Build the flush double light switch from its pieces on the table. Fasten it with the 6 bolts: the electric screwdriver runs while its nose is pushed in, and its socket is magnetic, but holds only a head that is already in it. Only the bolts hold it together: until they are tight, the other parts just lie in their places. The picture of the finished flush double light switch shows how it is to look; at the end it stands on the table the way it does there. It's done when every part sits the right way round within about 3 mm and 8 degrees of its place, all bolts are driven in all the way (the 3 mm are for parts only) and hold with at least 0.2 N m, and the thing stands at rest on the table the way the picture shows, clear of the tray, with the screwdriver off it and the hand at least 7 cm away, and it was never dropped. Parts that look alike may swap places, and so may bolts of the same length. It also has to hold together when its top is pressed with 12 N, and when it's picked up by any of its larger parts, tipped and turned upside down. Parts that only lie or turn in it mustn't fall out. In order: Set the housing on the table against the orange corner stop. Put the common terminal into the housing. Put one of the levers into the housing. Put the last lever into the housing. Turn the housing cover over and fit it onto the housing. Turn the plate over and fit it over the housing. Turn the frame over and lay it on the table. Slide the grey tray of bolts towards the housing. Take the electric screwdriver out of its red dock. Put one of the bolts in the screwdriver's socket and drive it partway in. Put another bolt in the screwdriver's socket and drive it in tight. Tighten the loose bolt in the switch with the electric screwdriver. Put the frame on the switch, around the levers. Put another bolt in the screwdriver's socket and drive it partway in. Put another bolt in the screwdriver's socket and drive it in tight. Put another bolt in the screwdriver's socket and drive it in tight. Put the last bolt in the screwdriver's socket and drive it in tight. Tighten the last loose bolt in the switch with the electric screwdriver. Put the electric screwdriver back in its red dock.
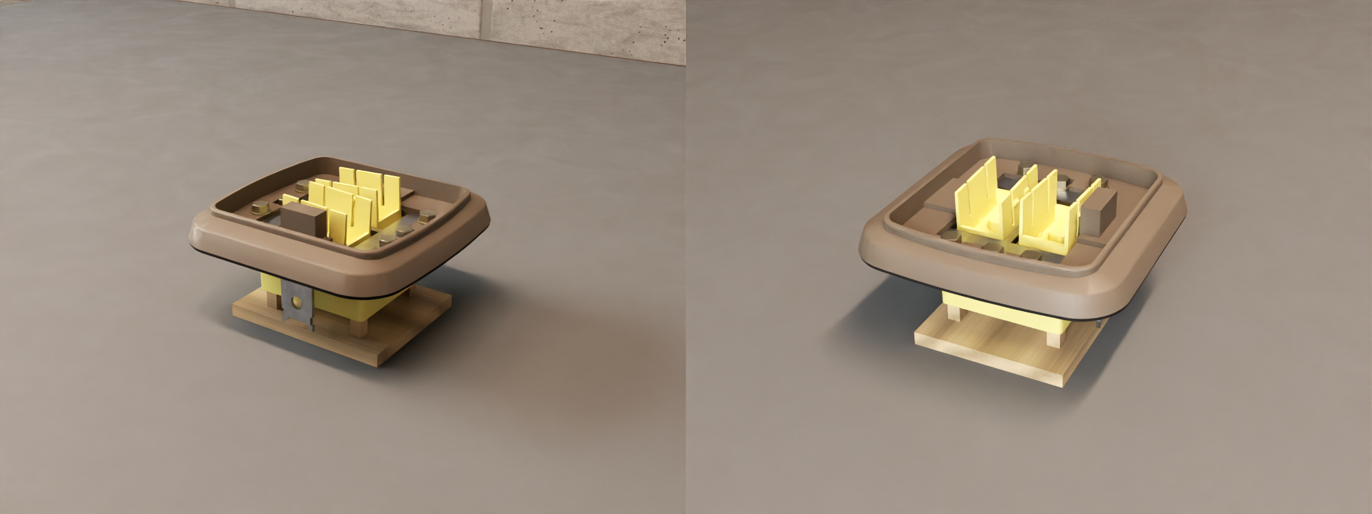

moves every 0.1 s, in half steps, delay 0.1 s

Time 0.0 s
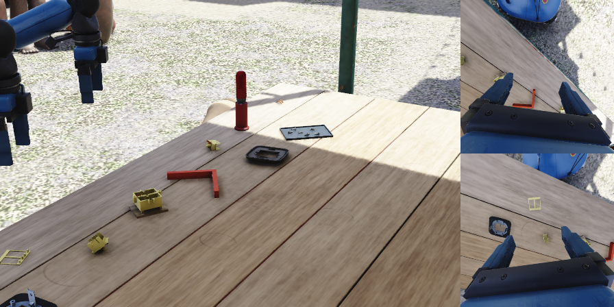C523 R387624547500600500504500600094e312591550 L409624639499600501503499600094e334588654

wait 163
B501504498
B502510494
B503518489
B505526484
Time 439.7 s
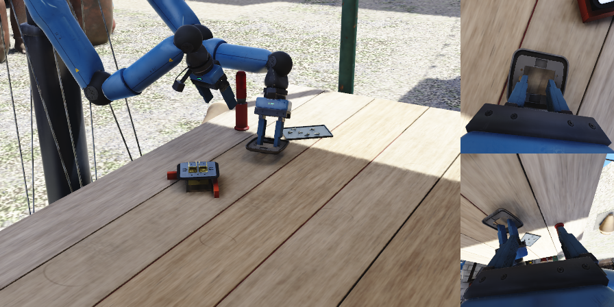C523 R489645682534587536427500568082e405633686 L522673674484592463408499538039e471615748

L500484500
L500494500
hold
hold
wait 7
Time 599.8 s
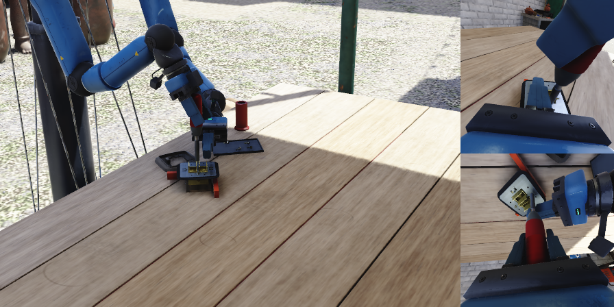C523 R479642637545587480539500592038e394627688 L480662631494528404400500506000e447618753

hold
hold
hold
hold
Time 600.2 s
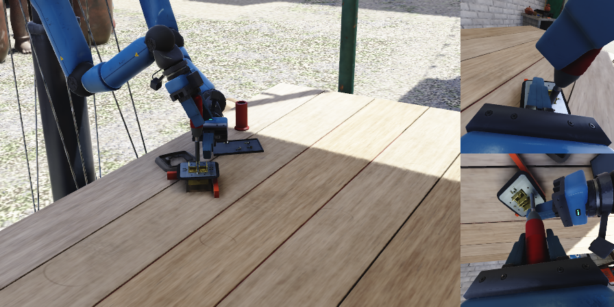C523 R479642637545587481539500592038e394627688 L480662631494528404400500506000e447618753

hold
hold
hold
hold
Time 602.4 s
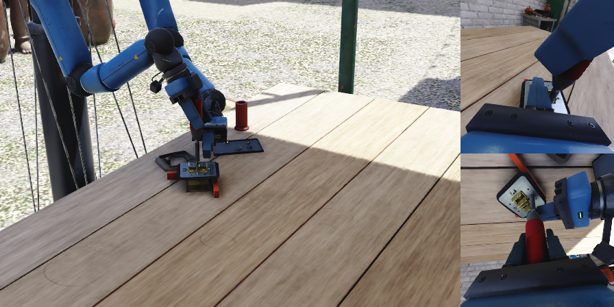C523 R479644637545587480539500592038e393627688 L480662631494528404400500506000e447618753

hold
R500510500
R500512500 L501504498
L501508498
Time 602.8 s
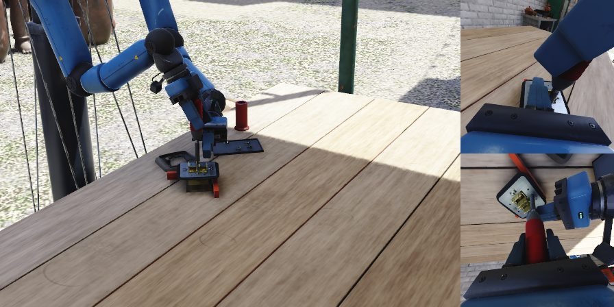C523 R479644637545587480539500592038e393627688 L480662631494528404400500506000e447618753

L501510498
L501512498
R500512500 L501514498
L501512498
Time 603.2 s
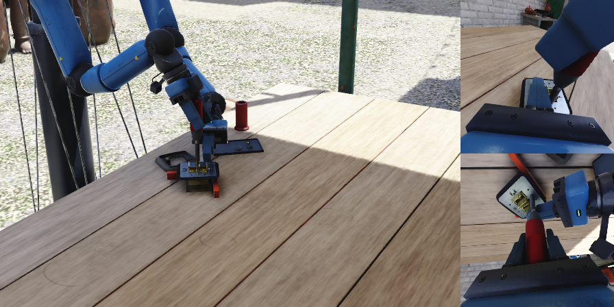C523 R479644637545587480539500592038e393627688 L480664631494528404400500506000e448617752

L501510498
L500514500
L499516502
hold
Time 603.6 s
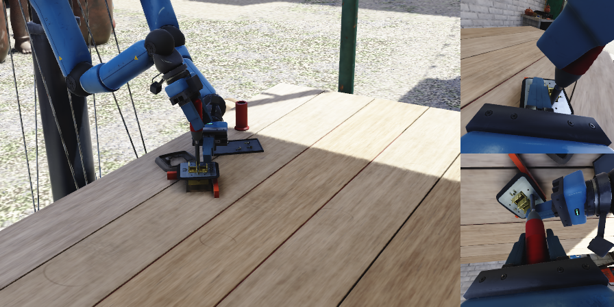C523 R479644637545587480539501592038e393627688 L480665630494527404400500506000e449616751

L501518503
hold
hold
hold
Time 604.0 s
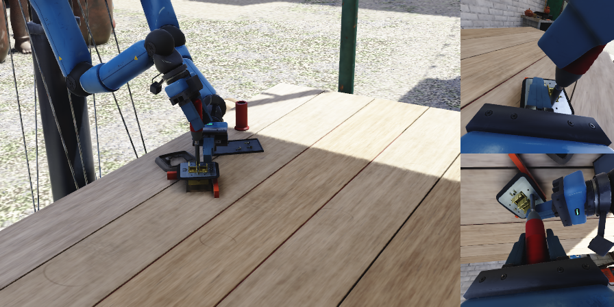C523 R479644637546587480539501592038e392627688 L480665630494526404400500506000e449616750

R499508497
R500506496
R502504496
R502502496
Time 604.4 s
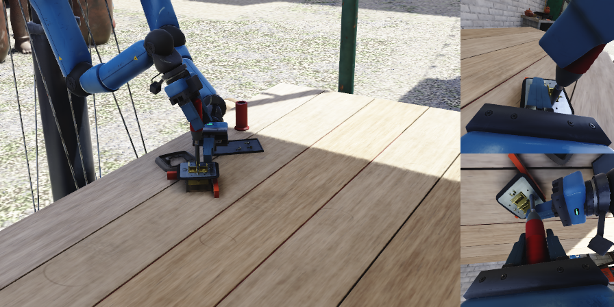C523 R479644637546587481539500592038e392627688 L480665631494526404400500506000e449616750

R499502497
hold
hold
hold
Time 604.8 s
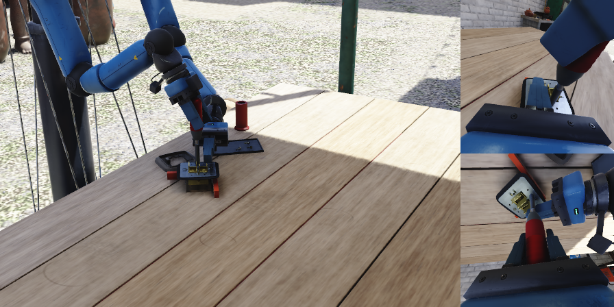C523 R478644637546587481539500592038e392627688 L480665630494526404400500506000e449616750

hold
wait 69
R502502496
hold
hold
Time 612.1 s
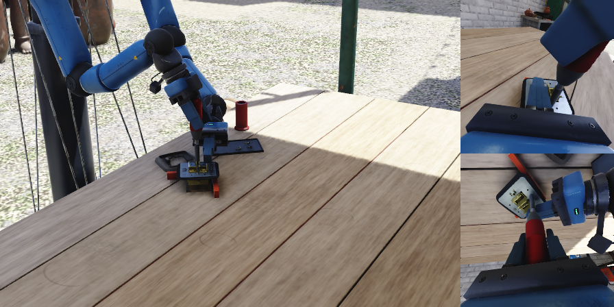C523 R478644637546587481539500592038e392627688 L480665630494526404400500506000e449616750

hold
hold
hold
hold
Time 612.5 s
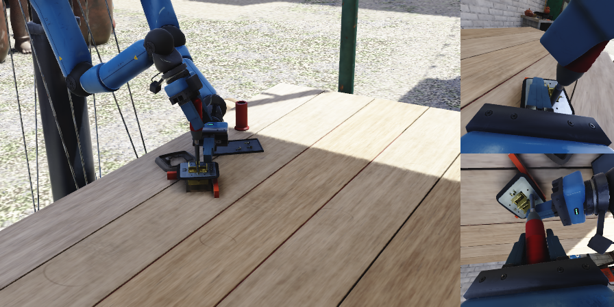C523 R478644637545587481539500592038e393627688 L480665630494526404400500506000e449616750

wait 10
R501500498
R501496498
R500492500
R500486500
R500482500
R499478497 L497512503
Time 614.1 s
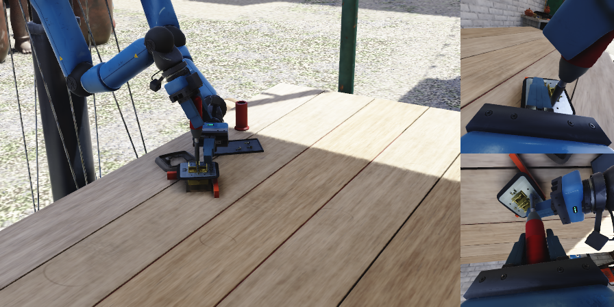C523 R478642637545587480539500592038e393627688 L481666630494526404400500506000e449616750

R501472494
R502468481 L497506503
R503468464 L497500503
R502480448 L497488503
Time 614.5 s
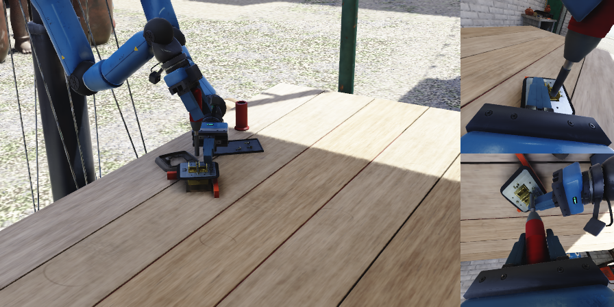C523 R479636634545587481539500592038e395626686 L480666631494527404400500506000e449616751

R501498441 L497474501504502500500
R499514449 L492468498507502499500
R500526467 L485474500512500499500
R499524484 L480486500513500500500
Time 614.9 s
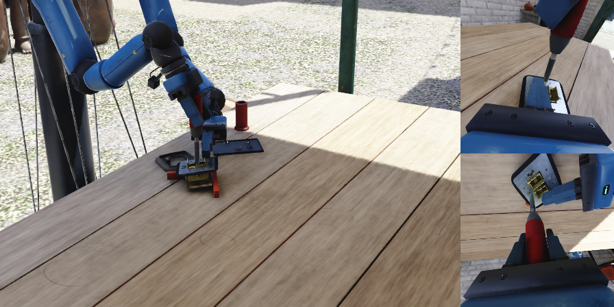C523 R479638622545587481539500592038e398623679 L479662630493532406400500507000e447618753

R499514497 L482498501513500500500
L486506502509500500500
R499502502 L490512502506500501500
L496510500
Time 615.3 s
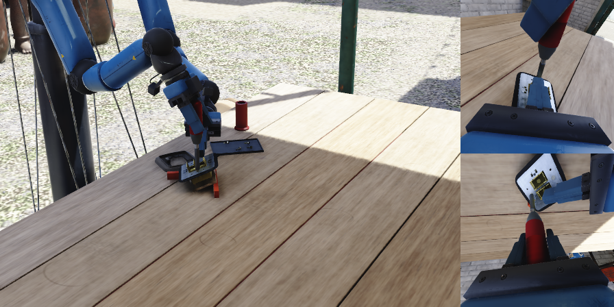C523 R479640621545587481539500592038e398623679 L476662630494540409400500506000e444620754

R500500500
L497508501
hold
hold
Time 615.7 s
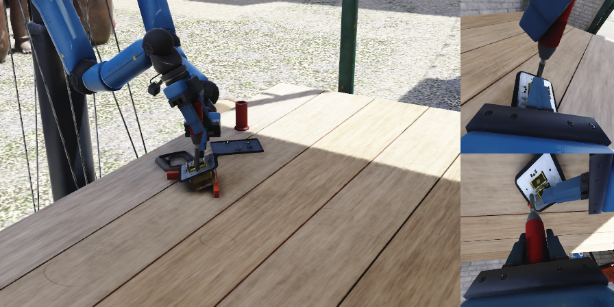C523 R479641621545587481539500592038e398623679 L476662630494541409400500506000e444619754

hold
hold
hold
hold
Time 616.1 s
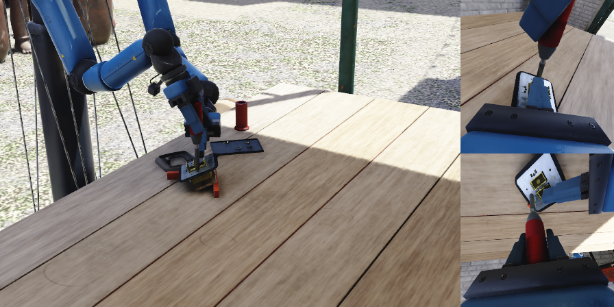C523 R479641621545587481539500592038e398623679 L476662630494541409400500506000e444619754

hold
hold
hold
hold
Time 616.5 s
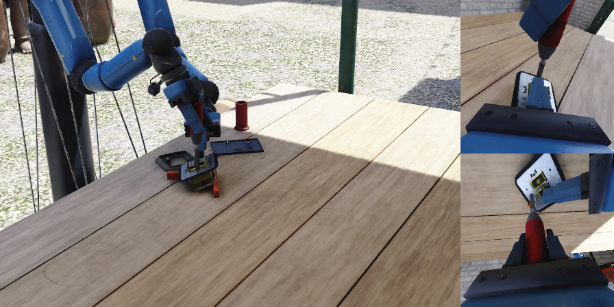C523 R479641621545587481539500592038e398623679 L476662630494541409400500506000e444619754

hold
hold
hold
hold
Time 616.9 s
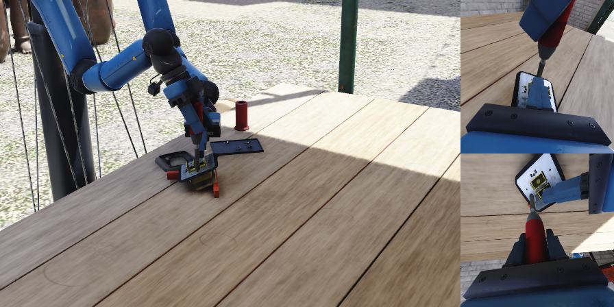C523 R479641621545587481539500592038e398623679 L476662630494541409400500506000e444619754

hold
hold
hold
hold
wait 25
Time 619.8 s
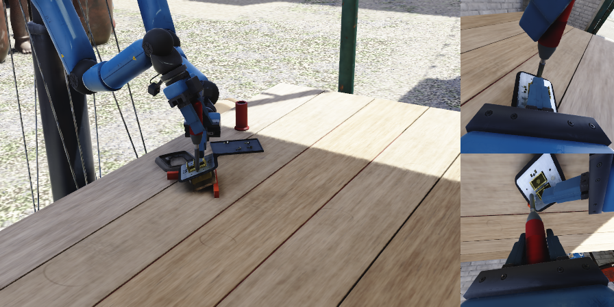C523 R479641621545587481539500592038e398623679 L476662630494541409400500506000e444619754

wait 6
R500500500
R502502501
R502504501
R502508501
R504512502 L497508501
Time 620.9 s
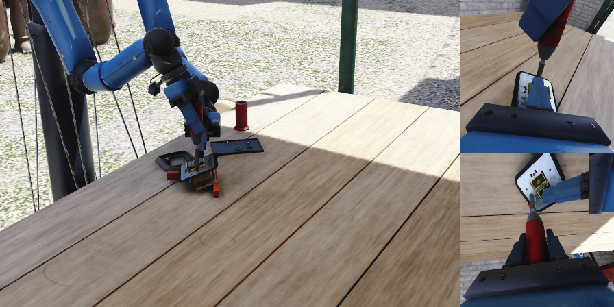C523 R479641621545587480539501592038e398623679 L476662630494541409400500506000e444619754

R504516502 L497510501
R502516501 L497514501
R502516501 L496520498
R503518499 L496526498
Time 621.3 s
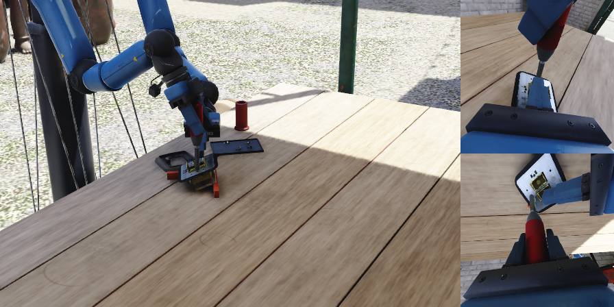C523 R479642621544587480539501592038e398623680 L475662630494540409400500506000e445619753

R503520499 L496530500
R503524499 L501526498
R504526500 L501530498
R505528498 L502532496
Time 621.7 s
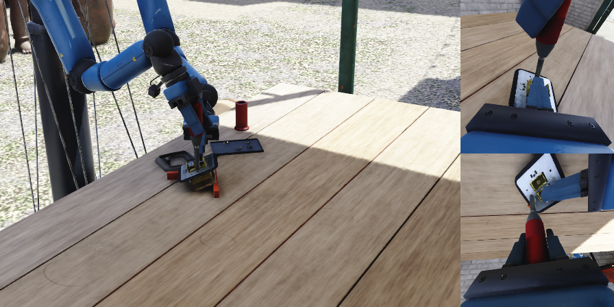C523 R479642621545587479539502592038e397623680 L475664631494540408400500507000e445619753

L502536496
R505528498 L501538498
L502538496
R505530498 L499538497
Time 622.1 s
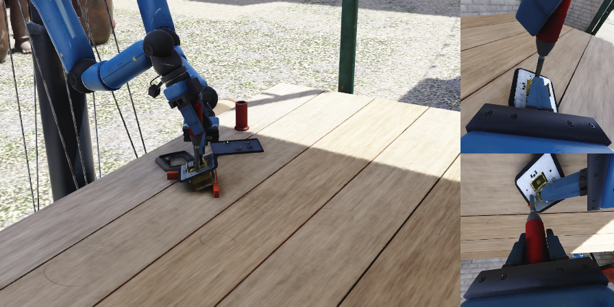C523 R479642622545587478539503592038e398623680 L475665631494538408400500506000e445618752

R504530500 L499538497
R503530499
R503530497
R504532495
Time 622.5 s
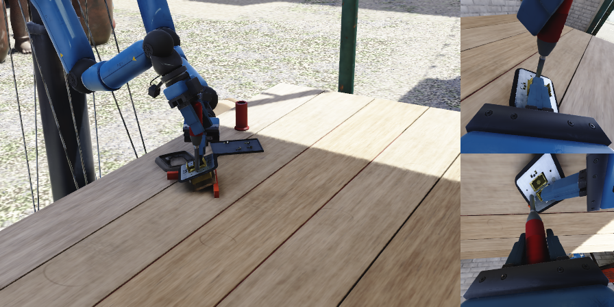C523 R479642622545586478539503592038e397623680 L475665630494538408400500506000e445618752

R504532495
R504534495
hold
hold
